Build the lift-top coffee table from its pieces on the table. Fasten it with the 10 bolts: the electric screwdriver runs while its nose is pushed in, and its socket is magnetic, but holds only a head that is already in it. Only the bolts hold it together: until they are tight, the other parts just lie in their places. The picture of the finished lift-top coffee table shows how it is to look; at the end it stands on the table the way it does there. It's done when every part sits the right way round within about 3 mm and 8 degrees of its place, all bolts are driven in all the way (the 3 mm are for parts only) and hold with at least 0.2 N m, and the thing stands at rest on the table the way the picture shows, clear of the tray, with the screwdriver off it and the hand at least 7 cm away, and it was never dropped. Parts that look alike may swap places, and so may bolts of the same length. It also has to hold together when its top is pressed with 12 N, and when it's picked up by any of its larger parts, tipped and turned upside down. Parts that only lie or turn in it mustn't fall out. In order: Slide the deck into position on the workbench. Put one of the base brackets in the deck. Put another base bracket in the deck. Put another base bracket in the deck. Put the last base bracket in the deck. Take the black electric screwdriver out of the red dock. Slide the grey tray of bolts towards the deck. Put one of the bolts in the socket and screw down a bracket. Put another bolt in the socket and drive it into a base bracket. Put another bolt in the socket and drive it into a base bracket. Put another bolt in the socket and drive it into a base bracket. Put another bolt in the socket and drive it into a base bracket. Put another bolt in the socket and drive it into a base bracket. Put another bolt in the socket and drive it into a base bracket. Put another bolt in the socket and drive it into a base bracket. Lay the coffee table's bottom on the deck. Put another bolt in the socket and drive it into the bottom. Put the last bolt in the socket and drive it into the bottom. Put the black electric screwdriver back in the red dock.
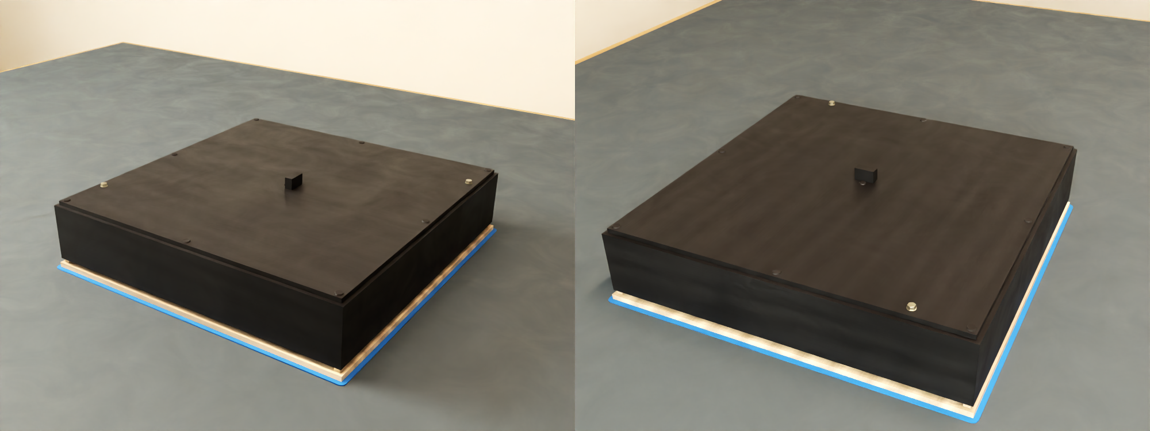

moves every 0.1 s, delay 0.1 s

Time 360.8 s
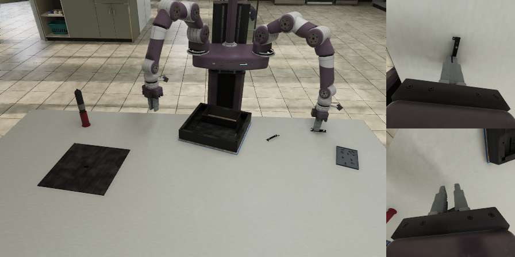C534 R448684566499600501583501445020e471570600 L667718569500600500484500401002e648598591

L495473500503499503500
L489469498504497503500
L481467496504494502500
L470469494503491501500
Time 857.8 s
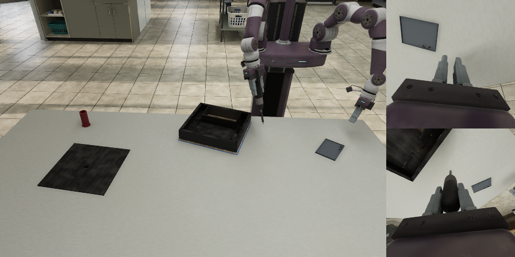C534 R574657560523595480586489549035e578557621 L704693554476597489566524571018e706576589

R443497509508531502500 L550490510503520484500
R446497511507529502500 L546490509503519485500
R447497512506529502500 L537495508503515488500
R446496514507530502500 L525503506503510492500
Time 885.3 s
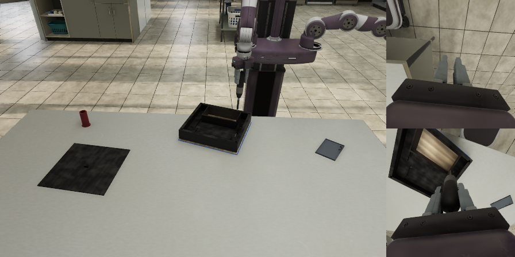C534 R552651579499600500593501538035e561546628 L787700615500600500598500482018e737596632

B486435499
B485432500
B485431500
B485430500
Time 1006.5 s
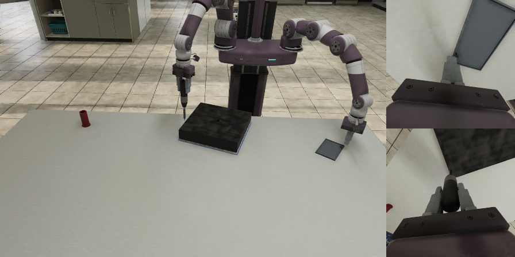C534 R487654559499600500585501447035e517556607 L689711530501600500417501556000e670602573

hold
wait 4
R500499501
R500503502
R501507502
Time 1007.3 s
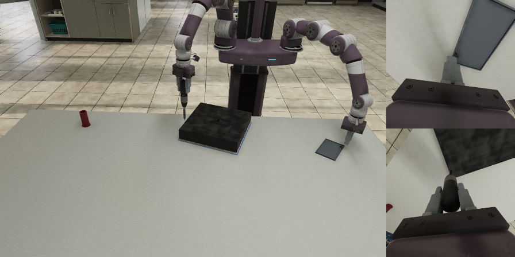C534 R487654559499600500585501447035e517556607 L689711530501600500417501556000e670602573

R501510502
R501510502
R500508502
R500504501
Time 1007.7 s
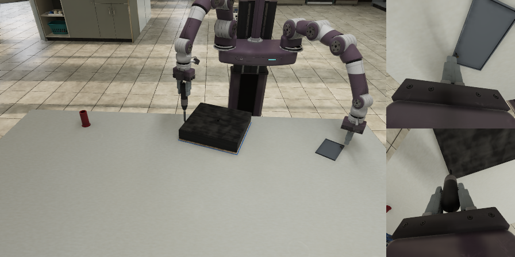C534 R488659560499600500585501447035e516558606 L689711530501600500417501556000e670602573

R500501501
hold
R501499502
R501500502
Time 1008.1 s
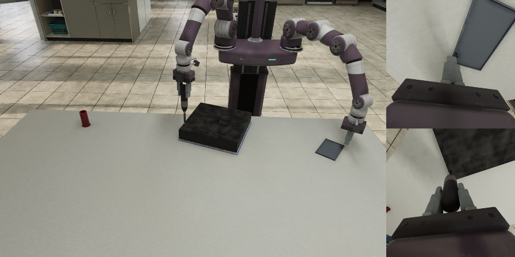C534 R488660560499600500585501447035e516559606 L689711530501600500417501556000e670601573

R500500501
hold
hold
hold
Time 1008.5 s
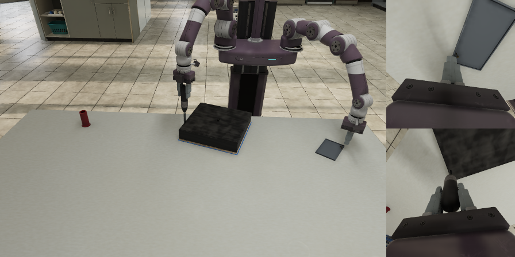C534 R488661560499600500585501447035e516559606 L689711530501600500417501556000e670602573

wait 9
R500499501
R500500501
R500501501
R500501501
R500501501
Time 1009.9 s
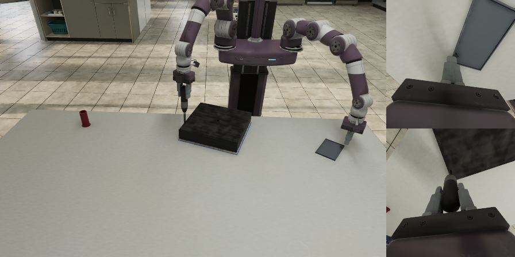C534 R488662560499600500585501447035e516560605 L689711530501600500417501556000e670602573

R501501501
R501502502
R500503502
R500503501
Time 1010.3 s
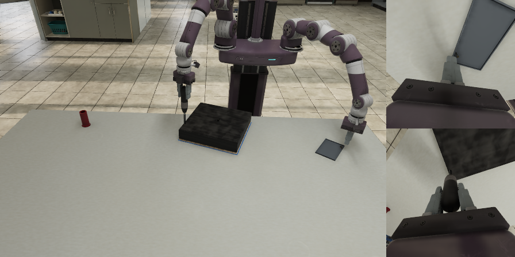C534 R488662560499600500585501447035e516560605 L689711530501600500417501556000e670602573

R500503501
hold
hold
hold
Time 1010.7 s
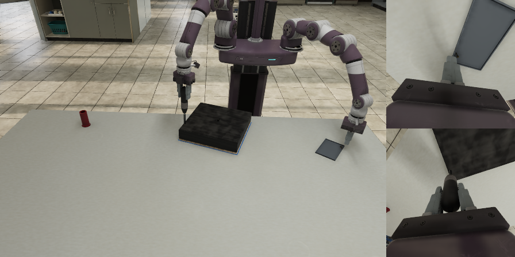C534 R488663560499600501585501447035e515561605 L689711530501600500417501556000e670602573

hold
R500503502
hold
hold
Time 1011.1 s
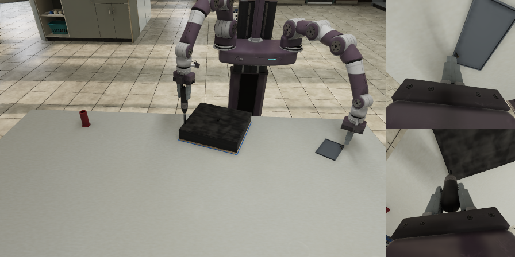C534 R488663560499600500585501447035e515561605 L689711530501600500417501556000e670602573

hold
R500503501
hold
hold
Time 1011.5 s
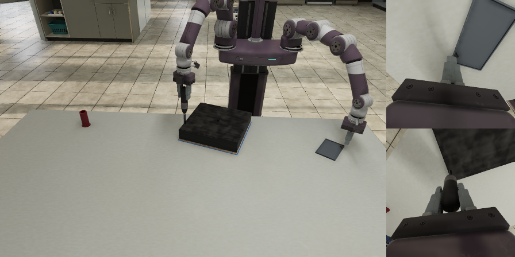C534 R488663560499600500585501447035e515561605 L689711530501600500417501556000e670602573

hold
hold
hold
hold
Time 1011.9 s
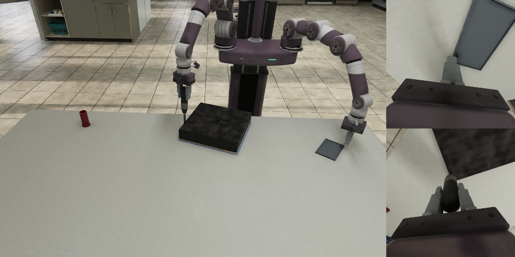C534 R488663560499600501585501447035e515561605 L689711530501600500417501556000e670602573

hold
R500503501
hold
hold
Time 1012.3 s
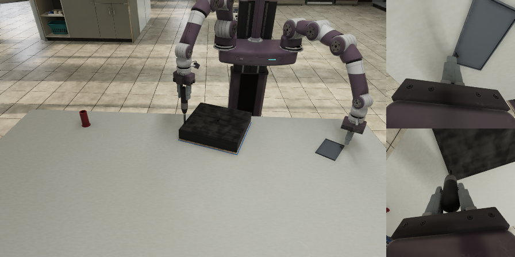C534 R488663560499600501585501447035e515561604 L689711530501600500417501556000e670602573

hold
R500503502
hold
hold
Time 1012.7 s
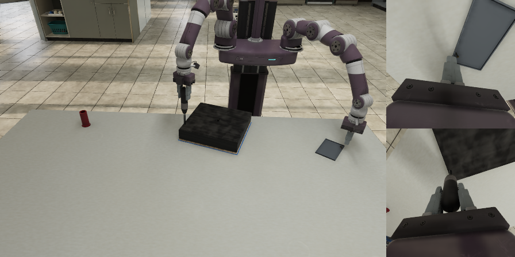C534 R488663560499600501585501447035e515561604 L689711530501600500417501556000e670602573

hold
R500503501
hold
hold
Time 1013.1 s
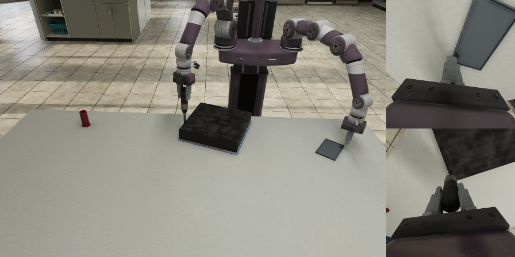C534 R488664560499600501585501447035e515561604 L689711530501600500417501556000e670602573

hold
hold
hold
hold
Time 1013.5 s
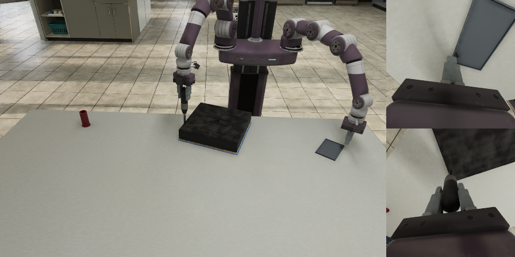C534 R488664560499600501585501448035e515561604 L689711530501600500417501556000e670602573

hold
hold
hold
R500501501
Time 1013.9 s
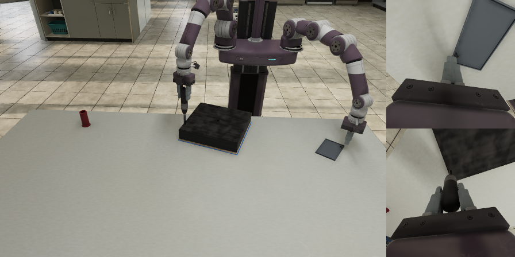C534 R488664560499600501585501447035e515561604 L689711530501600500417501556000e670602572

R500498502
R501495502
R501492502
R500486501
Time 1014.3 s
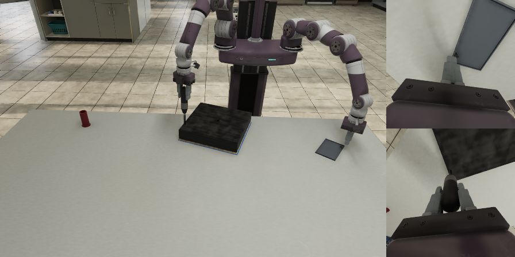C534 R488663560499600500585501447035e515561605 L689711530501600500417501556000e670602573

R500480501
R500479501
R500481501
R500486501 L500499501
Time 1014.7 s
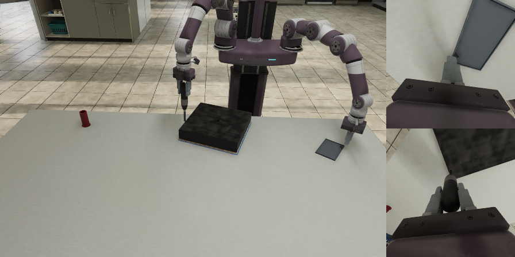C534 R488657560499600500585501447035e517557607 L689711530501600500417501556000e670601573

hold
hold
hold
hold
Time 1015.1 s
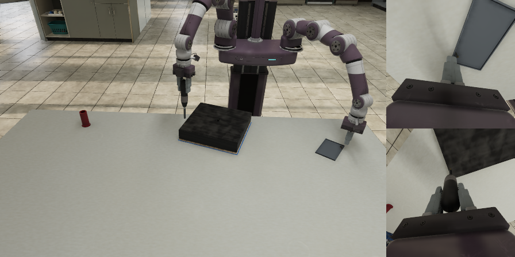C534 R488654560499600500585501447035e517556608 L689711530501600500417501556000e670601573

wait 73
L500501501
L500504501
L500508501
L500512500
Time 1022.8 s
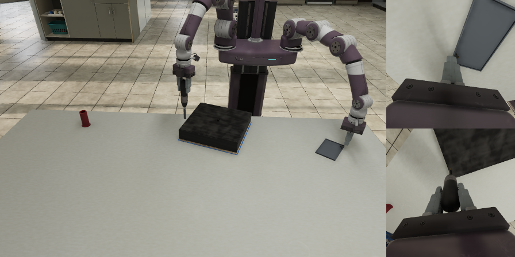C534 R488654560499600500585501447035e517556608 L689713530501600500417500556000e670603573

L500513500
L498512502
L496507504
L493503506
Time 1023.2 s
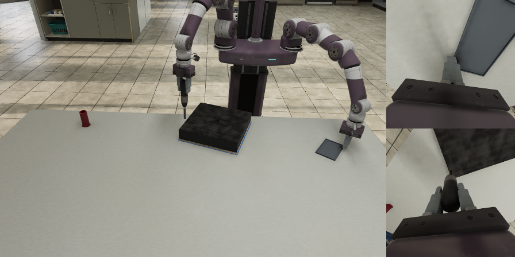C534 R488654560499600500585501447035e517556608 L688718530500600500417500555000e670608573

L491500507
L490499508
L490499508
L490499507
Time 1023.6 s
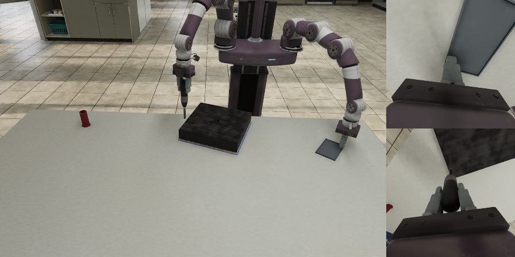C534 R488654560499600500585501447035e517556608 L685718532501600499417501556000e669606572

L492497506
L496493504
L500486503
L503481505
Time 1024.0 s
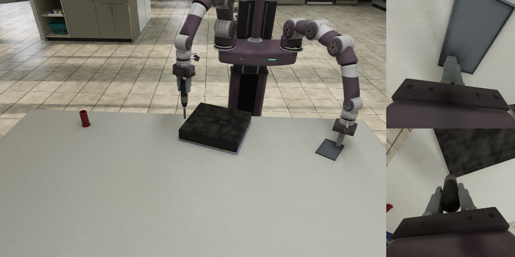C534 R488654560499600500585501447035e517556608 L682717534501600500417501555000e667602572

L505479506
L505481506
L504486505
L502493503
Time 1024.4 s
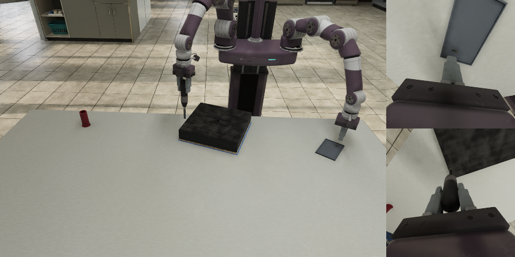C534 R488654560499600500585501447035e517556608 L684709536501600499417501556000e668595573

hold
hold
hold
hold
hold
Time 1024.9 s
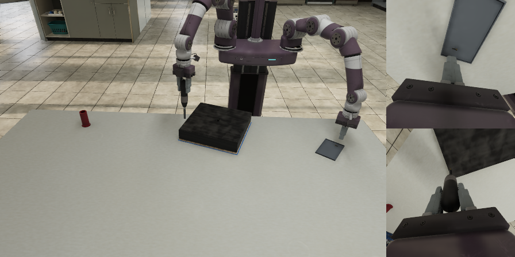C534 R488654560499600500585501447035e517556608 L684708536501600500417501556000e669593573

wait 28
L500499501500500500514
L500499501500503500507
L500499500500508500500
L500499499499518499500
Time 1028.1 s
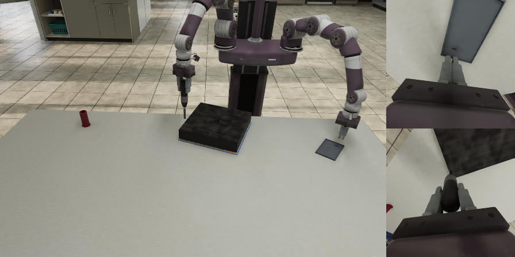C534 R488654560499600500585501447035e517556608 L684708536501600500419501558004e668593573

L499500499499528498500
L499500499499536498500
L499501498500539498500
L500501498500541497500
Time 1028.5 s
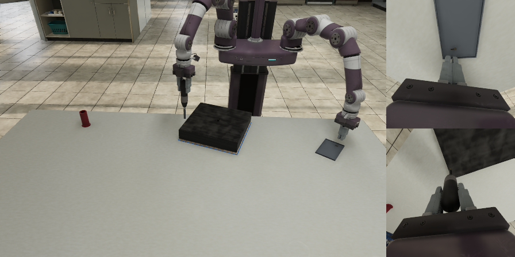C534 R488654560499600500585501447035e517556608 L684708535503600498449503586004e668593573

L499501498501544497500
L499500498501544497500
L499500498501542497500
L499501498500539496500
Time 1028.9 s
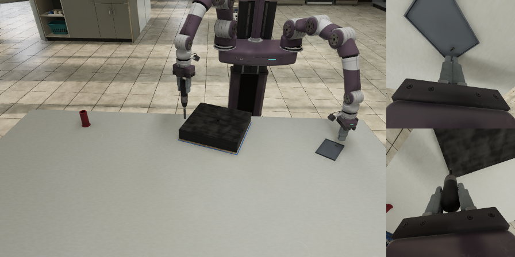C534 R488654560499600500585501447035e517556608 L683709534506600497509503600004e666594572

L500501498500535496500
L500501499500527497500
L500500499500517498500
L500500500500508499500
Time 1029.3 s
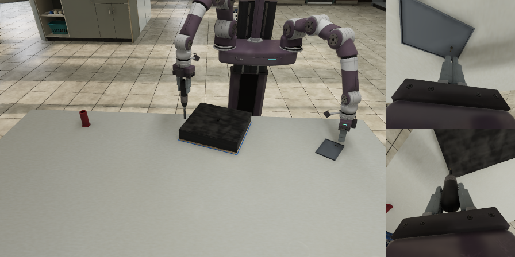C534 R488654560499600500585501447035e517556608 L683710533509599494552501585004e665594572

hold
L500499501
hold
hold
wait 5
